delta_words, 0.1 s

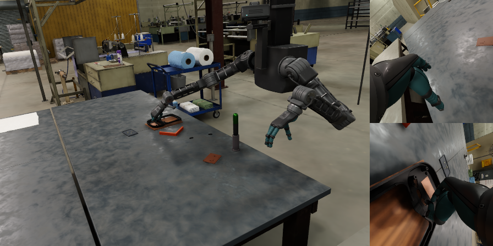R -280 748 2019, -21 85 48, -77 15 -62, 1, tips 18 34 106, 19 57 108, 7 44 66, -10 42 59. L 377 546 1117, 0 100 0, 95 0 32, 96, tips 15 12 123, 21 -106 124, 4 -106 125, -13 -107 122. Base. Camera 772, -3 36 93, 100 8 0

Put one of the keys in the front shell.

R down 4 near 1 close 1t501503499i501497499r500500501 L right 0 B500500500
